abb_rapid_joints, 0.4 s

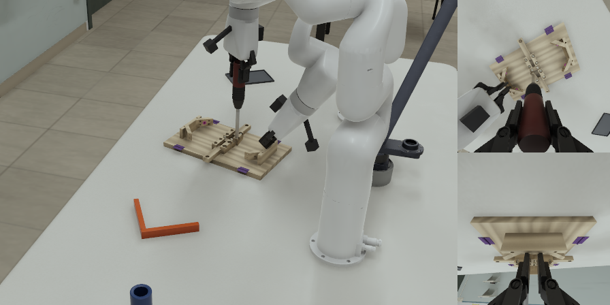R joints 35 7 36 141 -56 47 -48, 280 11 75, 53 -15 -84, 29 96 1, 11. L joints 12 4 38 112 -4 65 97, 381 -37 235, 2 1 -100, 70 -71 0, 34. Camera 65 1464 896, 19 -84 -51, -97 -24 4
T_ROB_R: MoveAbsJ [34.7,7.0,35.9,141.4,-56.2,46.8,-47.7], vmax, fine, tool0;
T_ROB_R: g_MoveTo 11.3;
T_ROB_L: MoveAbsJ [11.8,3.9,38.4,112.2,-3.9,64.6,96.6], vmax, fine, tool0;
T_ROB_L: g_MoveTo 33.8;

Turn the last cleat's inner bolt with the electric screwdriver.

T_ROB_R: MoveAbsJ [34.7,7.4,35.7,141.7,-57.0,46.5,-46.9], vmax, fine, tool0;
T_ROB_R: g_MoveTo 11.2;
T_ROB_L: MoveAbsJ [11.8,3.8,38.4,113.9,-3.9,62.5,96.6], vmax, fine, tool0;
T_ROB_L: g_MoveTo 0.0;
